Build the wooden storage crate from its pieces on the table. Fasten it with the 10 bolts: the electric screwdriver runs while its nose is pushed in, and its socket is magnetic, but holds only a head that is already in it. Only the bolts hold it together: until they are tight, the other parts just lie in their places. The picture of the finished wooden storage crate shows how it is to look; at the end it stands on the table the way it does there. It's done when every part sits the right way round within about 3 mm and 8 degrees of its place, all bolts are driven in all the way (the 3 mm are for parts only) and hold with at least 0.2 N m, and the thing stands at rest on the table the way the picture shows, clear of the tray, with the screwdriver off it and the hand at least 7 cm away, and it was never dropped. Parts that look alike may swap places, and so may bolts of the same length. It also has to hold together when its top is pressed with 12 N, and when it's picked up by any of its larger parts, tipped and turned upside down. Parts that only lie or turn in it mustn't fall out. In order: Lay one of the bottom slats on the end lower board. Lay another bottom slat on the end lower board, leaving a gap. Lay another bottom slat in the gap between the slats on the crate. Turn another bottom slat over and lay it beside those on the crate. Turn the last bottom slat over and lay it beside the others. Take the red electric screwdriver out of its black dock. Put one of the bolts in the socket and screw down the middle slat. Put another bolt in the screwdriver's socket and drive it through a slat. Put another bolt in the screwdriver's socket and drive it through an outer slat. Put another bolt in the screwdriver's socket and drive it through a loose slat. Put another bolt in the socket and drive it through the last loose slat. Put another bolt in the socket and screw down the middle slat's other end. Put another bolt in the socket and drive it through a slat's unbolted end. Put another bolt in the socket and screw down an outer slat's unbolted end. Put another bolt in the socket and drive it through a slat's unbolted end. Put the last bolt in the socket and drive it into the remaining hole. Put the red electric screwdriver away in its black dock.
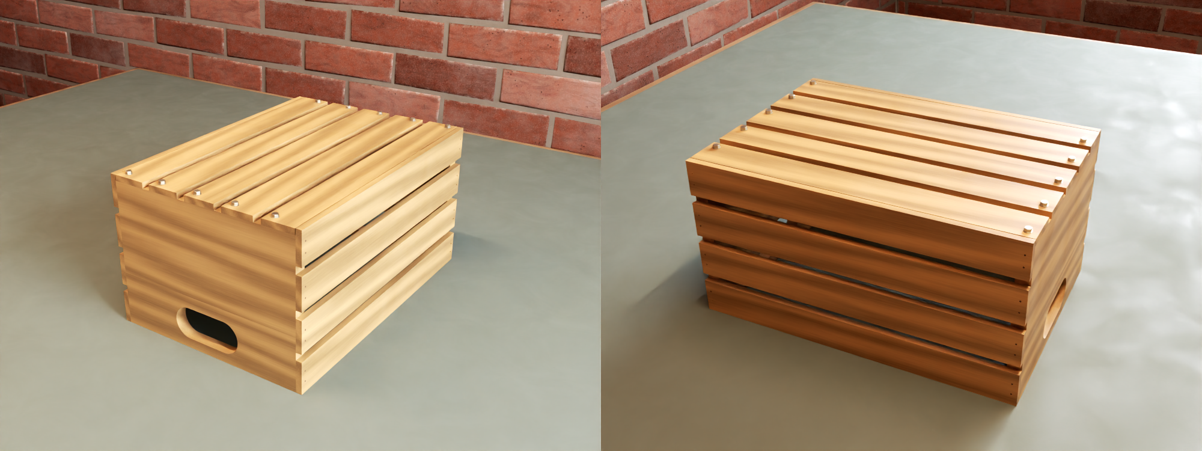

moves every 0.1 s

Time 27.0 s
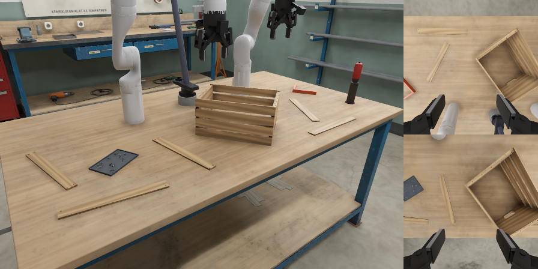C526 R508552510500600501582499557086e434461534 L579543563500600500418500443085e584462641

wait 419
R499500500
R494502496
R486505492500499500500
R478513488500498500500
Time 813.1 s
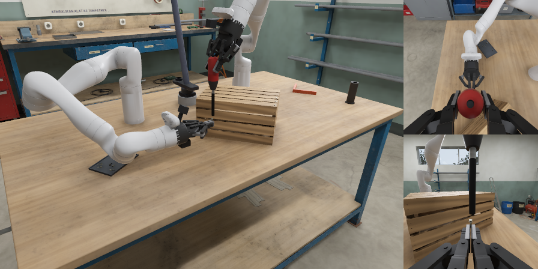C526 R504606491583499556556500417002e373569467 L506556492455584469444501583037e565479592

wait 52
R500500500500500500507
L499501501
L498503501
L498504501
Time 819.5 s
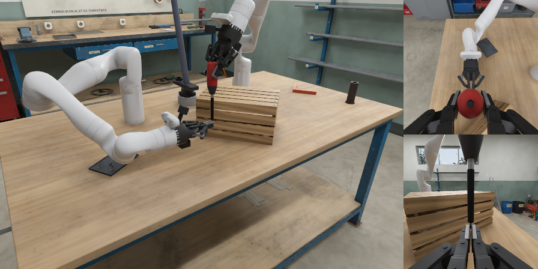C526 R504607491583499556556500417003e373569467 L505561492456584469444501583037e565479591

R500499500500500500504
R500498500
hold
hold
hold
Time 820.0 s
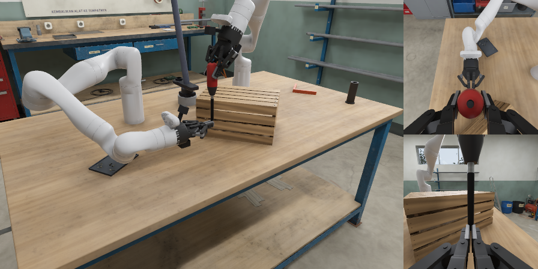C526 R504607491583499556556500417003e373569467 L505561492456584469444501583037e565479591

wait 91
R500499500500500500513
hold
hold
hold
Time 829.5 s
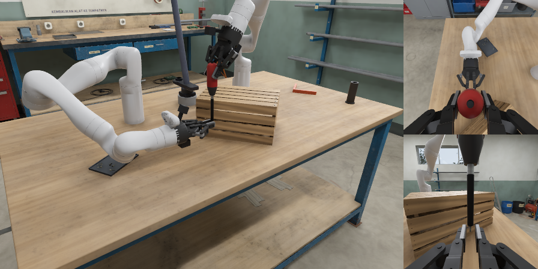C526 R504606491583499556556500417020e373568467 L505562493456584469444501583037e565479591

R500502500
hold
hold
R500501500
hold
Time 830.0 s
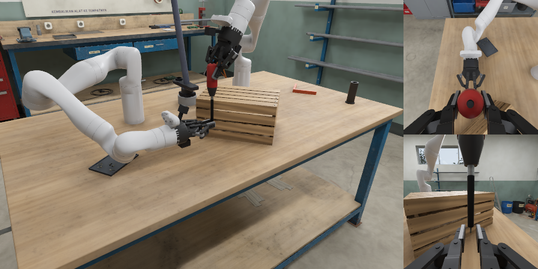C526 R504606491583499556556500417019e373568467 L505562492456584469444501583037e565479591

hold
hold
hold
hold
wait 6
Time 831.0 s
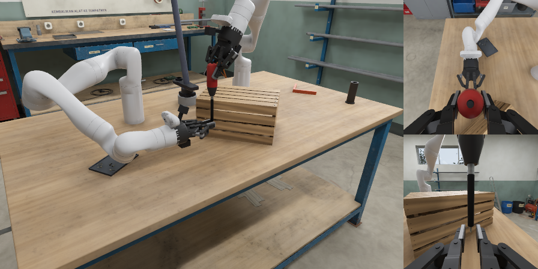C526 R504606491583499556556500417019e373568467 L505561492456584469444501583037e565479591

hold
hold
hold
hold
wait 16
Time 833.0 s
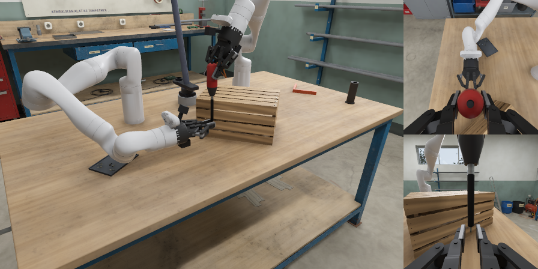C526 R504606491583499556556500417019e373568467 L505561492455584469444501583037e565479591

hold
hold
hold
hold
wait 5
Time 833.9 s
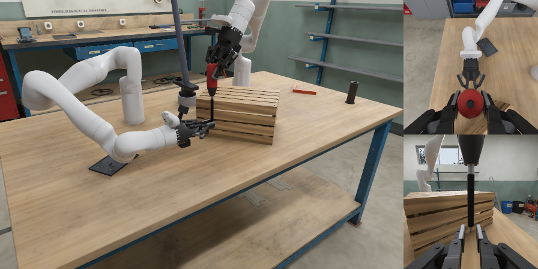C526 R504606491583499556556500417019e373568467 L505561492455584469444501583037e565479591

hold
hold
hold
hold
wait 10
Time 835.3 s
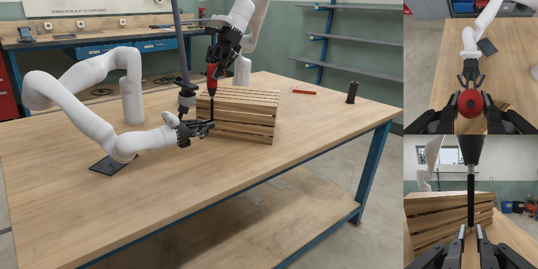C526 R504606491583499556556500417019e373568467 L505561492455584469444501583037e565479591

hold
hold
hold
hold
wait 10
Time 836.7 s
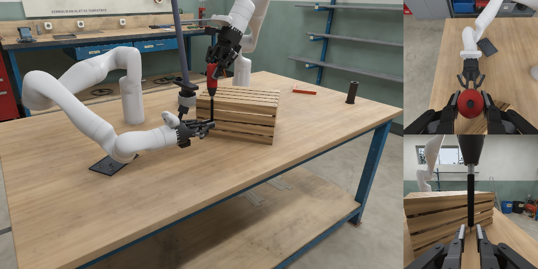C526 R504606491583499556556500417019e373568467 L505561492455584469444501583037e565479591

hold
hold
hold
hold
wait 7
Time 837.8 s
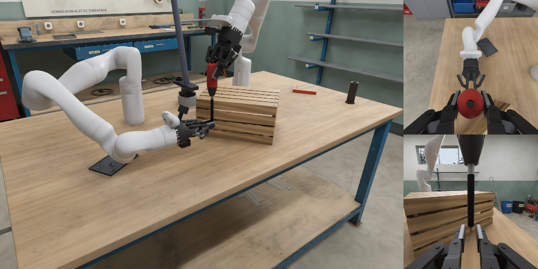C526 R504606491583499556556500417019e373568467 L505561492455584469444501583037e565479591

hold
hold
hold
hold
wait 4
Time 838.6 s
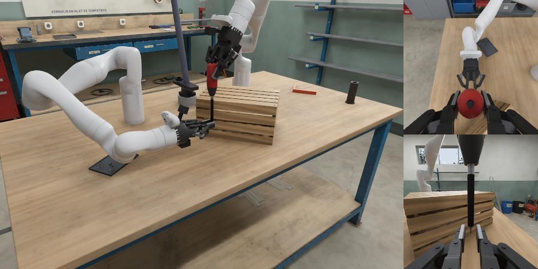C526 R504606491583499556556500417019e373568467 L505561492455584469444501583037e565479591

R499500499 L500497501
R492500495 L500492501
R484500491501500502500 L502485502
R476498489505501510500 L510478506
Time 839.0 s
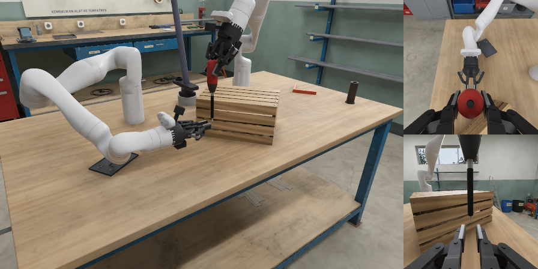C526 R499607489583501556556503417019e371567468 L506557493455584469444501583037e565479592

R473495491510502519500 L520474512499501501500
R473495492513504525500 L532475517498500502500
R476498495514505528500 L539479523499500503500
R476499496514506529500 L543482526499501503500e527486533
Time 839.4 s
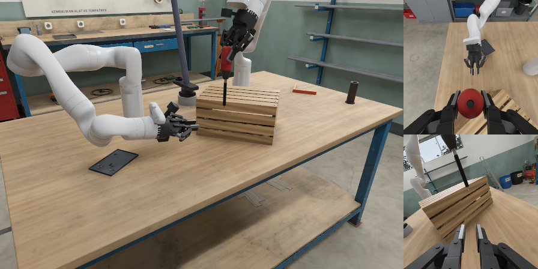C526 R490605486583518553546534418019e369543472 L517549500453582467444501583037e572472602

R475500497513508529500 L545483526498501503500
R473502497513510528500 L545486526
R472502498513512528492 L544489526499500502500
R471503499513513528500 L544491527499500503500
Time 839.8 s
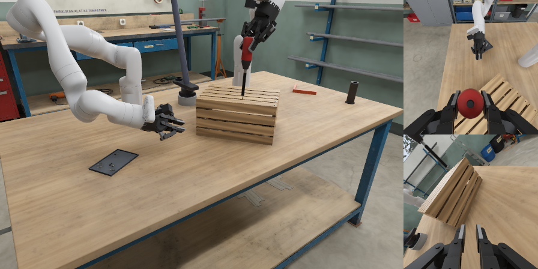C526 R477606485577544547508566425019e374516479 L539542512450579465444501583037e580467616

R471502498512514527500 L546492527499501503500
R470503498511516526500 L547492526499501502500e516496525
R471503498511517526500 L545493525498500502500
R472503499510518525500 L542497525498500503500
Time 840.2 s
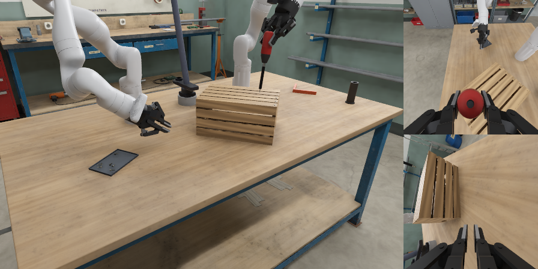C526 R464607484566564539464573442011e383495489 L558539523447576462444502583037e586465628

R471504499509519524500 L540500524
R472504500508520523500 L536502523500501502500
R472504499507521522500 L531502521499501502500
R474504499506521521500 L526504518499500502500
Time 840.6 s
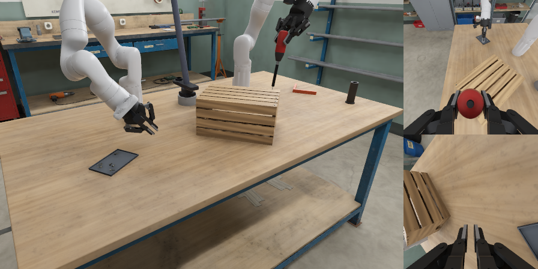C526 R452609484553580529427560468011e394481499 L573540532445574461444502583037e590465635

R474505500505521521500 L521505514
R475505500504521520500 L515507511
R475505499503522518500 L511508509500500500500
R477505499502522517500 L505506505
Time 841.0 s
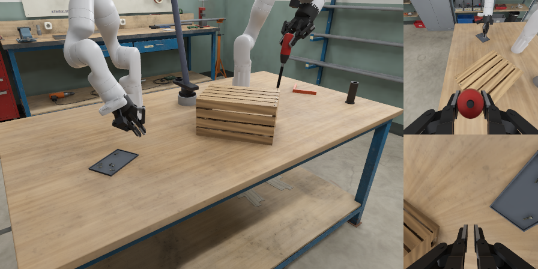C526 R441611484538590520408539499011e405473508 L579544537444573461444501583037e592465637

R478505500502521517500 L503503501
R479505500501521516500
R480506500499521514500 L500500500
R483506500499520513500
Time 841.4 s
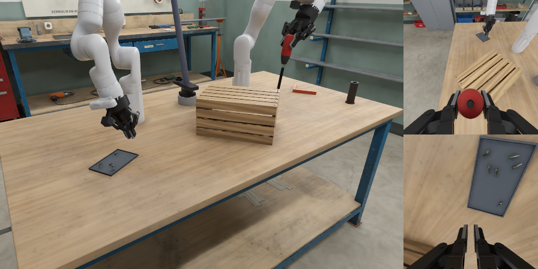C526 R434613484524596512406521526011e413469513 L579544537444573461444502583037e593465637

R484507499499520513500
R484507499498520513500
R484508500497520512500
R484509500496520512500
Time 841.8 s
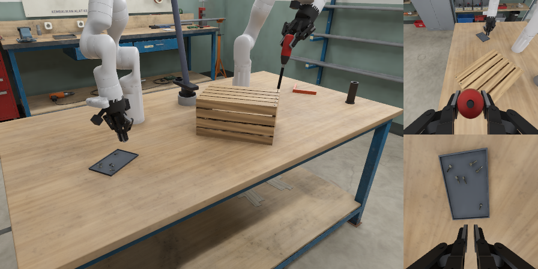C526 R427616484510599505415506553011e422467516 L579544537444573461444502583037e593465637

R485511499496518511500
R490511500497512507500 L500499500
R495510501499506504500
hold
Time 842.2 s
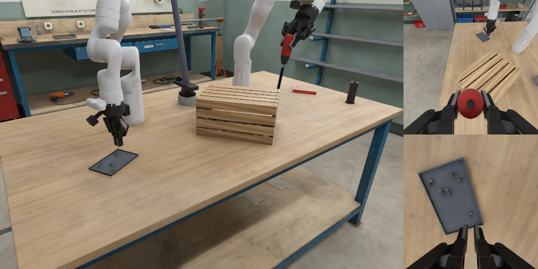C526 R422621484499600500427499569011e428469514 L579544537444573461444502583037e593465637

R500502500
hold
R500501500500500500500
hold
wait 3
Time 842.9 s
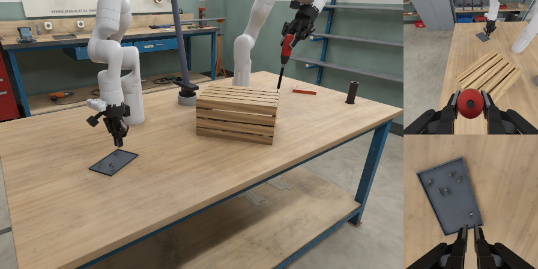C526 R422621484499600500427499569011e429469513 L579544537444573461444502583037e593465637

hold
hold
hold
hold
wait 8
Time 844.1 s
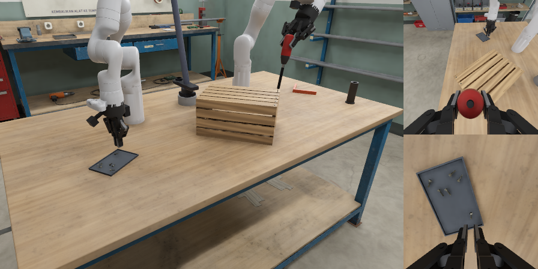C526 R422621484499600500427499569011e429469513 L579544537444573461444502583037e593465637

hold
hold
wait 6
L500502502
L500505503
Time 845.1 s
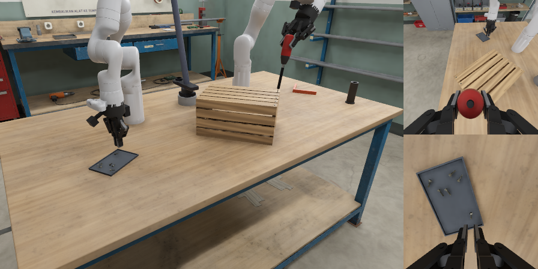C526 R422621484499600500427499569011e429469513 L579545537444573461444502583037e593465637

L500506503
L500505502
L500504501
L501503500
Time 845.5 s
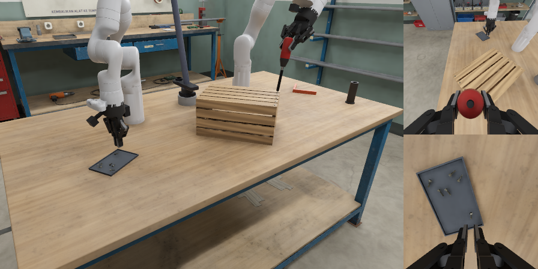C526 R422621484499600500427499569011e429469513 L579547538444573461444502583037e593465638

L501502500
L500502500
L496500497502500498500
L493499494504500496500
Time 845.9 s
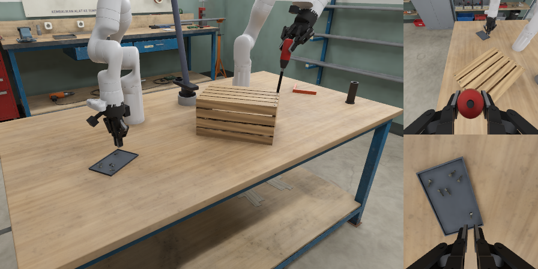C526 R422621484499600500427499569011e429469513 L579548537445574462444501583037e593465637

L490498492504501494500
L490498492504500494500
L490499493505500494500
L491499493504500495500
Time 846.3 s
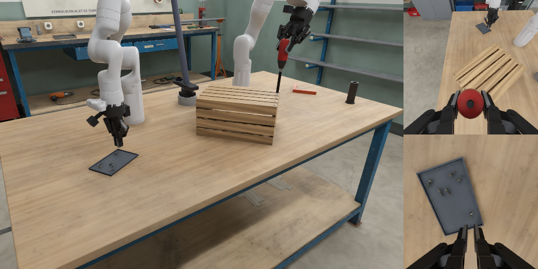C526 R422621484499600500427499569011e429469513 L575548534452581468445500583037e589465633

L494501495502500497500
L498500498
hold
hold
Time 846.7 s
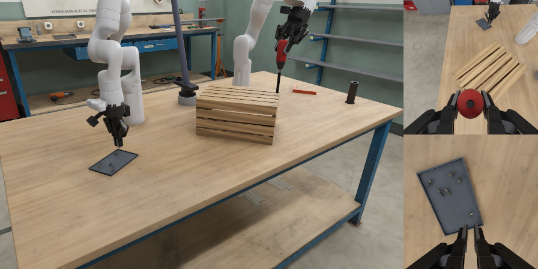C526 R422621484499600500427499569011e429469513 L573548533454584469445500583037e588465631

hold
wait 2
L500502500
L500506500
L500507500
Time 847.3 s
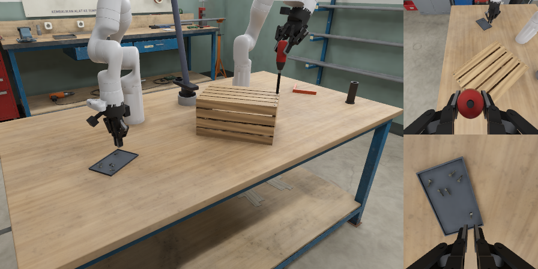C526 R422621484499600500427499569011e429469513 L573549533454583469445501583037e588465631

L500505500
hold
hold
hold
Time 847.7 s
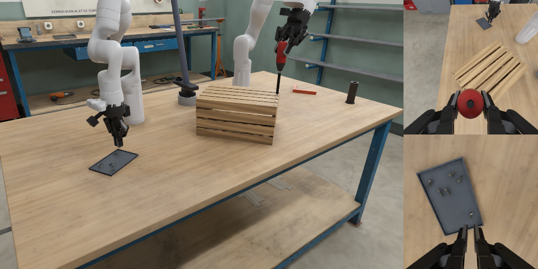C526 R422621484499600500427499569011e429469513 L573550533455584469445500583037e588465631

hold
hold
L500505500
L500506500
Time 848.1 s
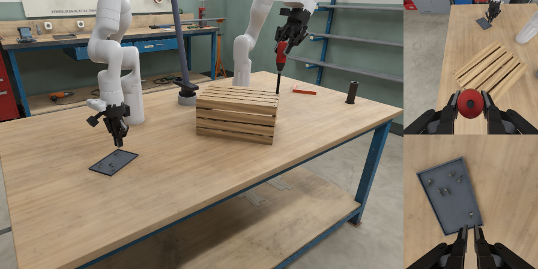C526 R422621484499600500427499569011e429469513 L573550533455584469445500583037e588465631

hold
L500505500
L500506500
hold
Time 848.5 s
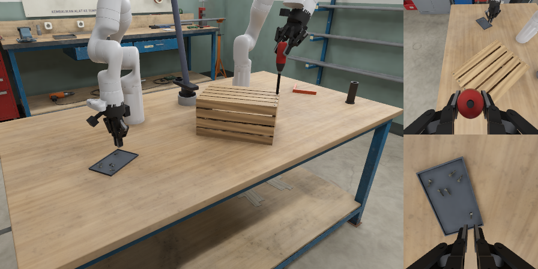C526 R422621484499600500427499569011e429469513 L573550533455584469445501583037e588465631

hold
hold
L500506500
hold
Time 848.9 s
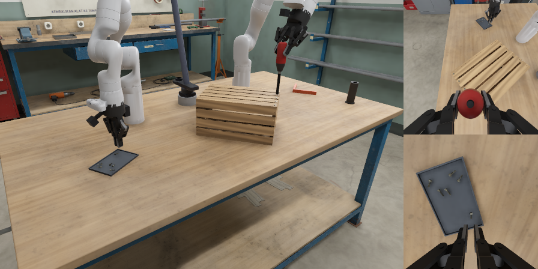C526 R422621484499600500427499569011e429469513 L573550533455584469445501583037e588465631

hold
L500506500
hold
L500506500
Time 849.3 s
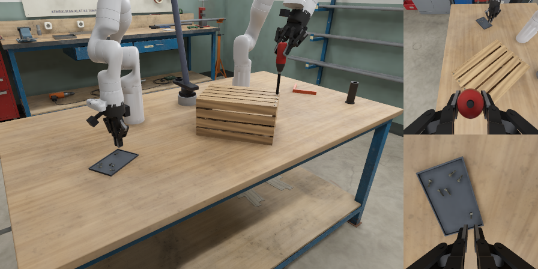C526 R422621484499600500427499569011e429469513 L573551533455584469445501583037e588465631

hold
L500506500
hold
hold
